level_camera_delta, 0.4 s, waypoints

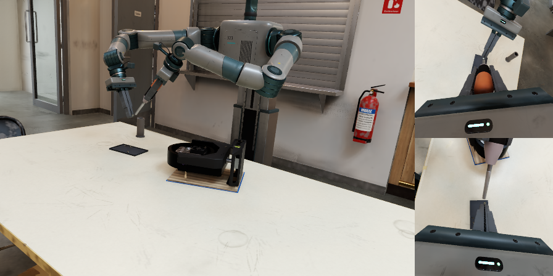R -313 305 1433, 36 89 -28, -60 -1 -80, 2. L -221 202 1368, -51 76 40, 17 -36 92, 35. Base. Camera 475, 2 26 97, 100 -8 0

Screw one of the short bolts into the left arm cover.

R500500500500500500499 L499501500500500500490 B500500500
